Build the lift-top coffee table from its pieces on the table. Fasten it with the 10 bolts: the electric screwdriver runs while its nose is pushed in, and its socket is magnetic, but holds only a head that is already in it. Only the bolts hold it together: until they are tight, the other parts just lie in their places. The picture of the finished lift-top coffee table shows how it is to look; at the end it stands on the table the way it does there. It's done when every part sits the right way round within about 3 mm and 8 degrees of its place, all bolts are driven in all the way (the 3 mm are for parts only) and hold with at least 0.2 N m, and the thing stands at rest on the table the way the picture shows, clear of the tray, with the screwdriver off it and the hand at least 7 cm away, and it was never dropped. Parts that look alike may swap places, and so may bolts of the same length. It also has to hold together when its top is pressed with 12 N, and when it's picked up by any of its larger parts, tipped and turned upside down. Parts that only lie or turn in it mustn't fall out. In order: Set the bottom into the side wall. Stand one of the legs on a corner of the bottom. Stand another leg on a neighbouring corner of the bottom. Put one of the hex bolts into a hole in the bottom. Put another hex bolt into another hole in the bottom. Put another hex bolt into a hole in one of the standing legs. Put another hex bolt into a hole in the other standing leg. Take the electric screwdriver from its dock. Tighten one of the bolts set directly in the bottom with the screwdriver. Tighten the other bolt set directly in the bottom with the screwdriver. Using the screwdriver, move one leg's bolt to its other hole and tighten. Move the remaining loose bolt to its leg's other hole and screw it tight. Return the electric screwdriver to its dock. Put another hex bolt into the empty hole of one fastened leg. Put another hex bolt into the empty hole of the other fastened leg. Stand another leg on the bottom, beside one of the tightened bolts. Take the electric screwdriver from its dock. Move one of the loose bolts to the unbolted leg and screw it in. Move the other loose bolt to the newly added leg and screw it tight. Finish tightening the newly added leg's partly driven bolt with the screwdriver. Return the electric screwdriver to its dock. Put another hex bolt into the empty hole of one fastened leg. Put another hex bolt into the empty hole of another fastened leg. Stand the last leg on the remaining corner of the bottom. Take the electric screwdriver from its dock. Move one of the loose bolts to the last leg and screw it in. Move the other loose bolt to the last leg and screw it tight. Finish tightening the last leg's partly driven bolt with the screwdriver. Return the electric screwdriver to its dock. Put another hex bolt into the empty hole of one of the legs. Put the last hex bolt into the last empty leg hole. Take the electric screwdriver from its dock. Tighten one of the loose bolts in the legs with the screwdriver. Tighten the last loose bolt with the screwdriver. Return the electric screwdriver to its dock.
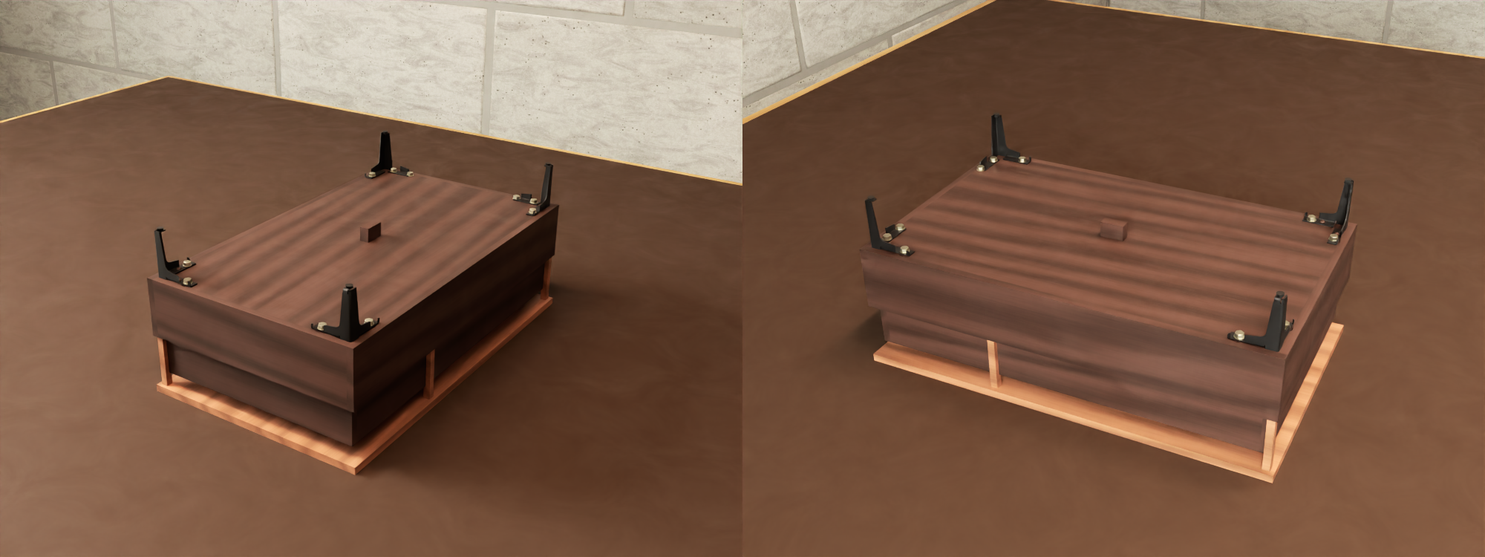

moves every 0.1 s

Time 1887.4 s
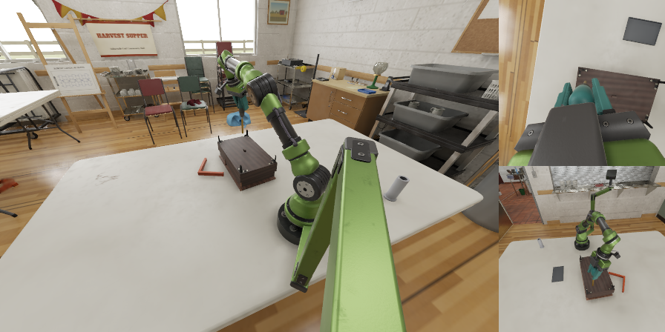C537 R497572469527593526571500429039e513532385

R457502476500484500500
R458503476500484501500
R461503478500484501500
R465502481500486501500
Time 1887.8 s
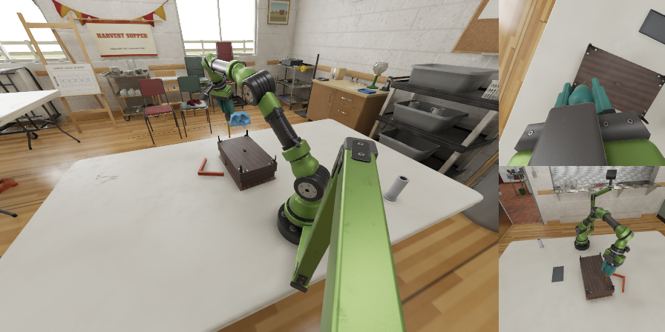C537 R477574458518593532587500450039e510529377

R471502485500489500500
R479501489500492500500
R490500494
R497499498
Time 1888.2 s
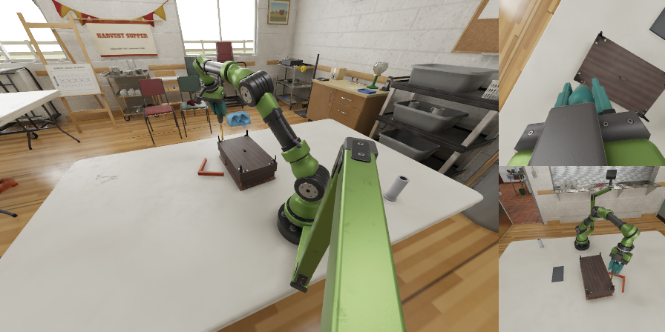C537 R470574454515593534591500459039e508528374

hold
hold
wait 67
R497502501
R493506504
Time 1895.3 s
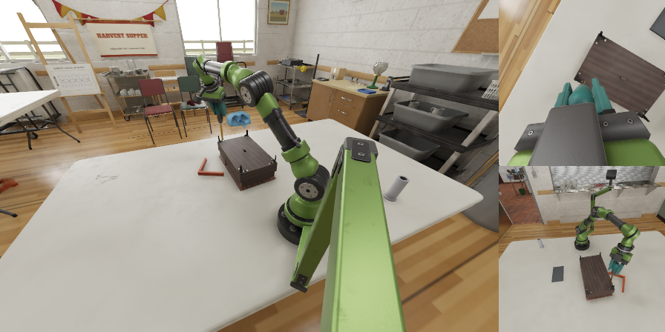C537 R470575454515593534591500458039e508529374

R492509504
R494510503
R497506501
R499502500
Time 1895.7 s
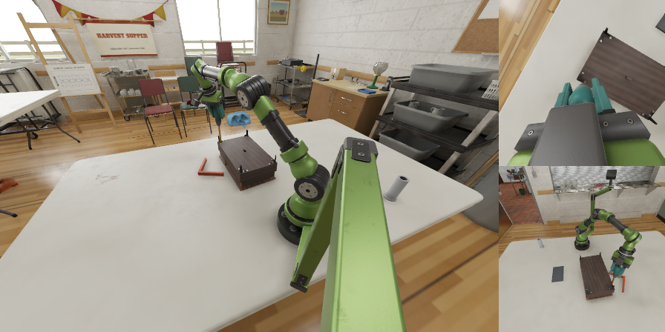C537 R467579456515593534591500458039e506531376

hold
hold
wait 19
R500501500
R500502500
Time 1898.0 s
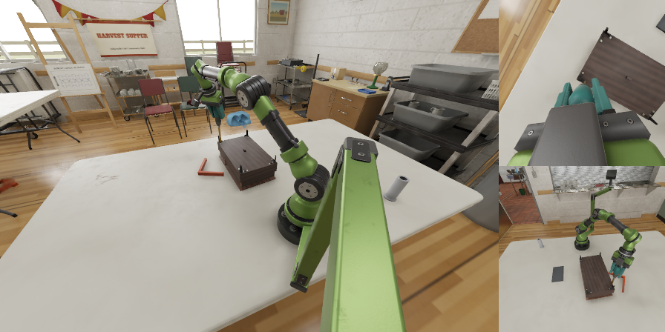C537 R467579456515593534591500458039e506531376

R500502500
R500502500
hold
R500502499
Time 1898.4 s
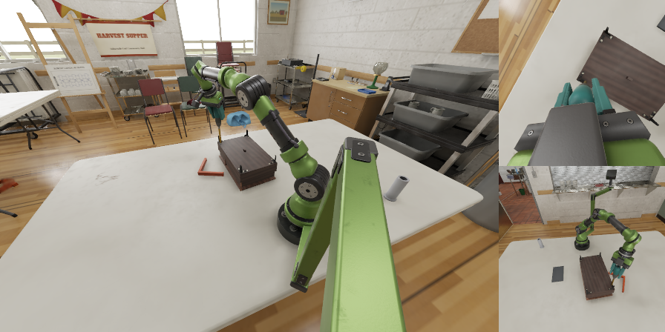C537 R467580456515593534591501458039e506531376

R500503499
hold
R500502500
R500503500
hold
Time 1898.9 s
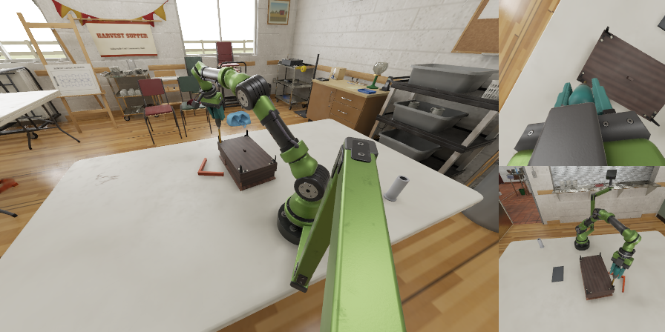C537 R466580456515593534591501459039e506531376

hold
R500503500
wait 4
R501504500
hold
R500503500
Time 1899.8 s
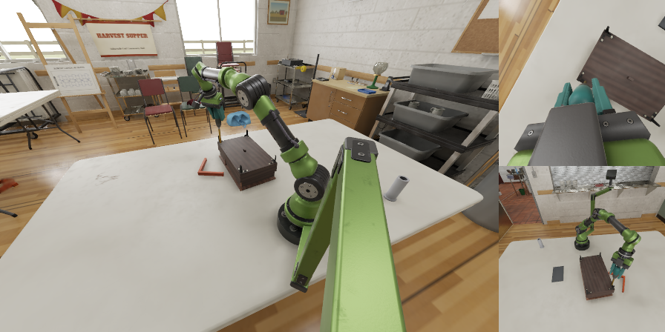C537 R467581456515593534591501459039e506531375

hold
hold
hold
R500504500
hold
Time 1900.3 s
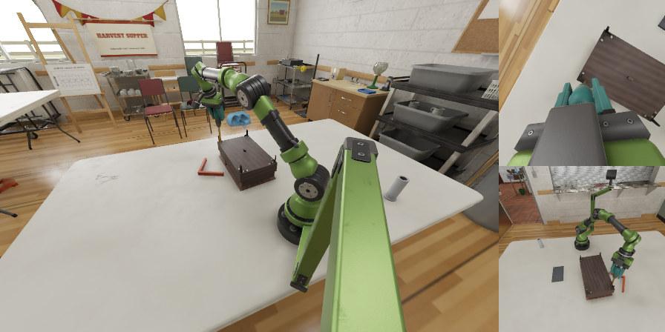C537 R466581456515593534591501459039e506531376

hold
hold
R501504499
hold
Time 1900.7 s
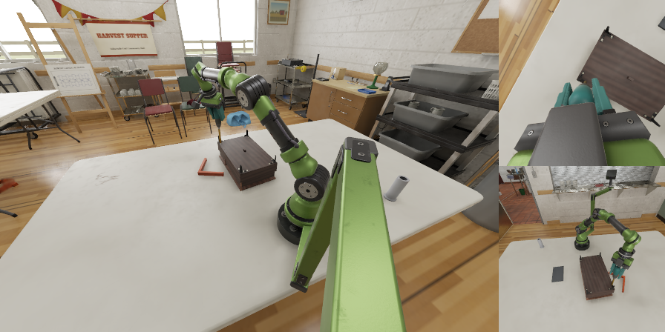C537 R467581456515593535591501459039e506531375

R500504500
R500504500
hold
hold
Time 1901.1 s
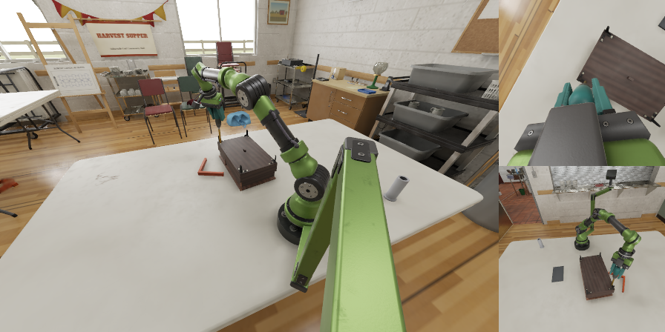C537 R466581456515593534591501459039e506531375

hold
hold
hold
hold
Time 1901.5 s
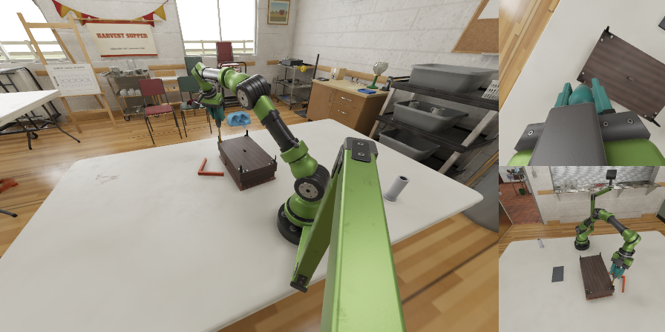C537 R466581456515593535591501459039e506531375

R500504500
hold
hold
hold
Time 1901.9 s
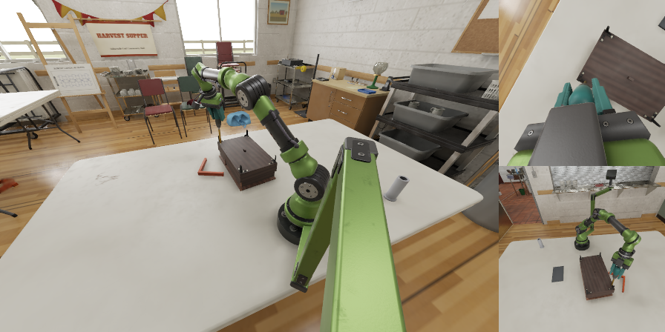C537 R466581456515593534591501459039e506531376

hold
hold
R501504500
hold
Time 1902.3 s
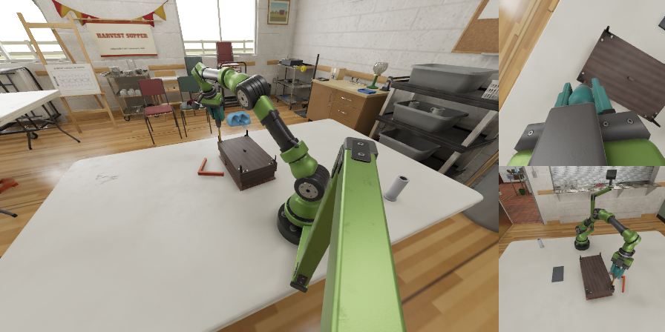C537 R466581456515593534591501459039e506531375

hold
hold
R500504499
hold
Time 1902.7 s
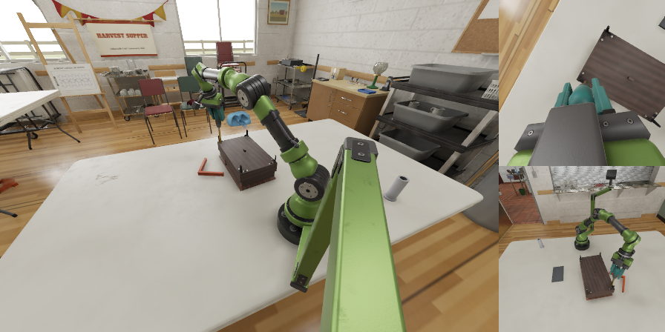C537 R467581456515593534591501459039e506531375

hold
hold
R501504500
hold
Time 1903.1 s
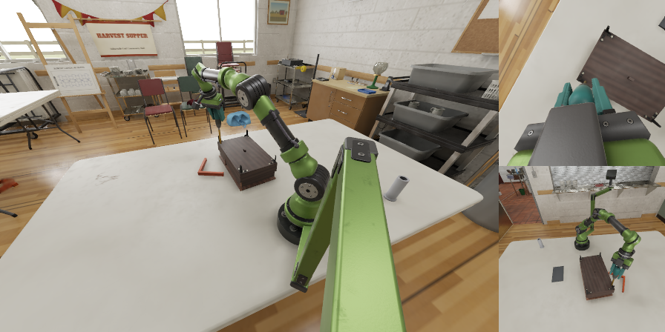C537 R466581456515593535591501459039e506531375

R500504500
R500504500
hold
hold
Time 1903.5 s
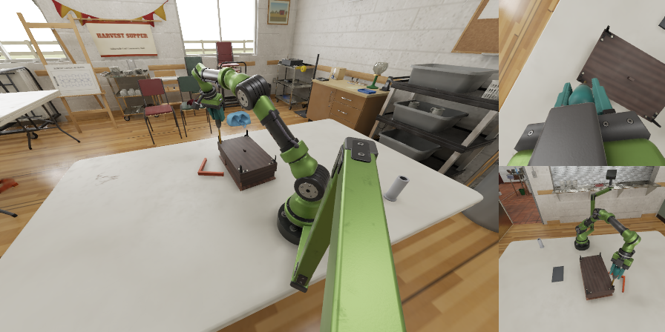C537 R466582456515593534591501459039e506531375

hold
hold
R501504500
hold
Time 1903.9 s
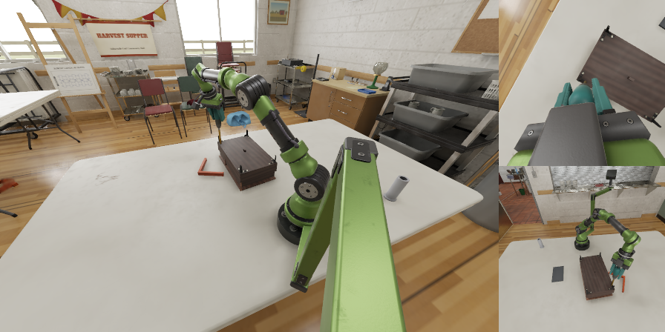C537 R466582456515593534591501459039e506531375

hold
R500504499
hold
hold
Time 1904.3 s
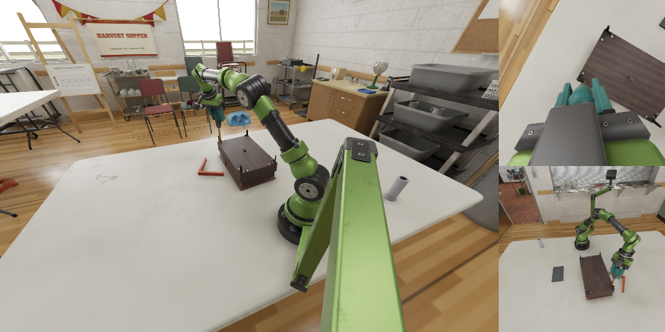C537 R466582456515593535591501459039e506531375

hold
hold
hold
Re493504497
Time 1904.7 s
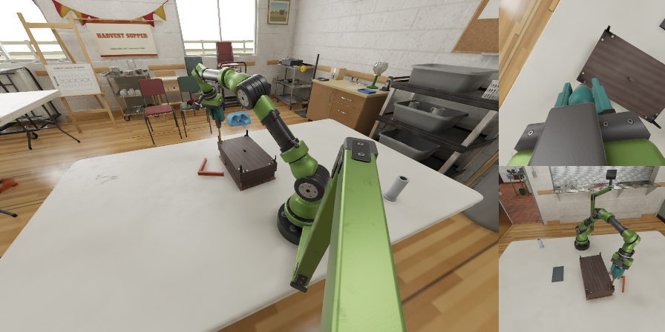C537 R466582456515593535591501459039e506531375

hold
hold
hold
hold
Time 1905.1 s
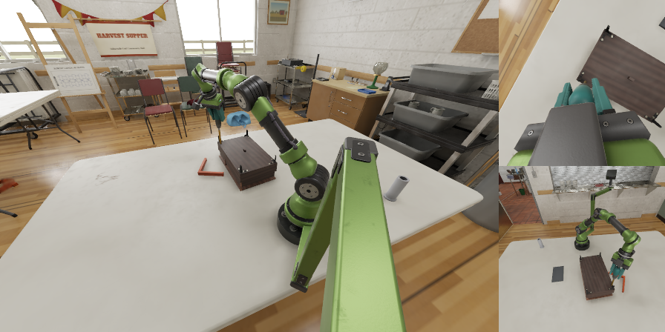C537 R466582456515593535591501459039e505532374

hold
hold
hold
R500504500
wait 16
R501502500
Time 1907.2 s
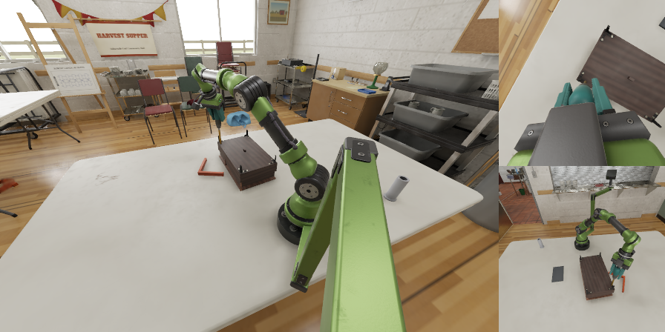C537 R466582456515593535591501459039e504532374

R500500500
R500500500499498499500
R500500500500495499500
R500499500500496500500
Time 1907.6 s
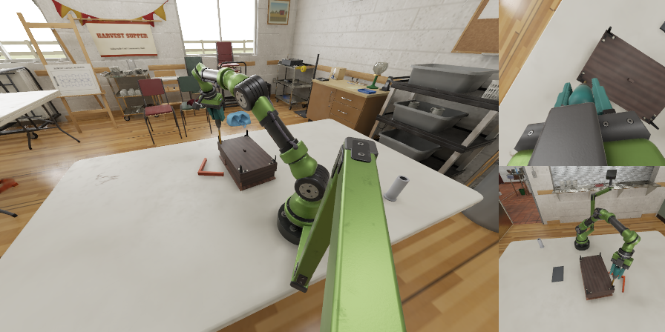C537 R466581456514593535592501462039e505531374

R500498500
R500497500499501500500
R501496500
R500495499
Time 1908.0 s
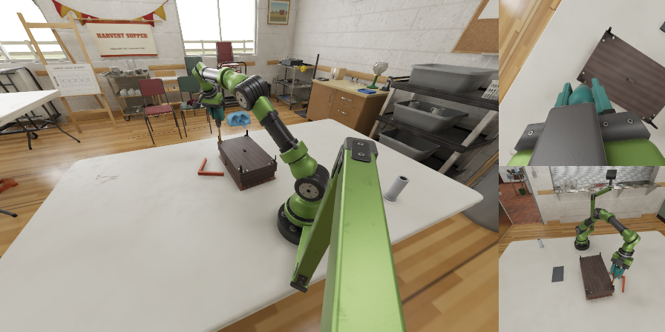C537 R466581456514593534593500462039e505531374

R500496499
R500497500
R500497500
R500497500
